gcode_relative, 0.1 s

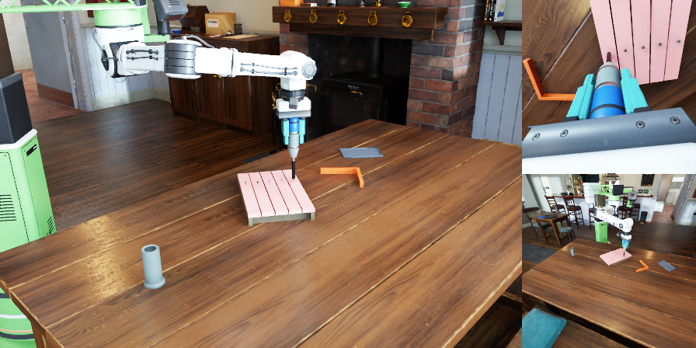R 840 -176 174, 0 0 -100, -100 -6 0, 35. Base. Camera 640 -1607 625, 6 93 -36, 100 -8 -3

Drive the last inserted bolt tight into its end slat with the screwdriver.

G91 G1 X-0.5 Y0.7 Z-1.4 A0.0 B0.0 C0.0 S0.2
